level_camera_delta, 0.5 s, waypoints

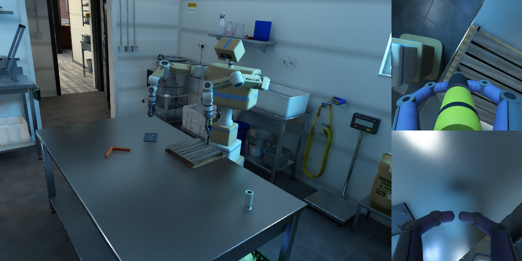R -310 804 2265, -1 100 0, 30 0 95, 6, tips 0 -12 130, 0 11 131. L 147 741 1898, 12 99 -3, -33 1 -94, 24, tips 0 22 130, 0 -19 129. Base. Camera 894, 3 37 93, 100 -7 0

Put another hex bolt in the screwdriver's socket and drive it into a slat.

R500500500500500500499t500501500i500500500 L500499499502493499485t500481489i500528479 B500500500
